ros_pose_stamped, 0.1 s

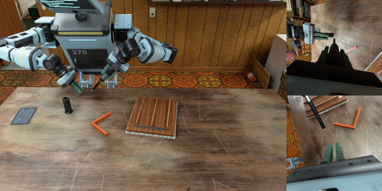R 446 20 910, 6 59 -80, 97 -23 -10, 11. L 451 181 1014, -7 -67 -74, 7 74 -67, 36. Base. Camera 1488 387 1587, -83 -1 -56, -1 100 0
right_pose: {position: {x: 0.4458, y: 0.0199, z: 0.9099}, orientation: {x: -0.753, y: -0.577, z: -0.215, w: 0.229}}
right_gripper: {position: 0.0112}
left_pose: {position: {x: 0.4510, y: 0.1810, z: 1.0136}, orientation: {x: -0.046, y: -0.932, z: 0.358, w: 0.018}}
left_gripper: {position: 0.0360}
base: {forward: 0.0000, left: 0.0000, turn_left: 0.000}

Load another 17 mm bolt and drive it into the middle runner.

right_pose: {position: {x: 0.4474, y: -0.0175, z: 0.9102}, orientation: {x: -0.839, y: -0.464, z: -0.162, w: 0.233}}
left_pose: {position: {x: 0.4366, y: 0.2169, z: 1.0105}, orientation: {x: -0.046, y: -0.951, z: 0.304, w: 0.017}}
left_gripper: {position: 0.0001}
base: {forward: 0.0000, left: 0.0002, turn_left: 0.000}
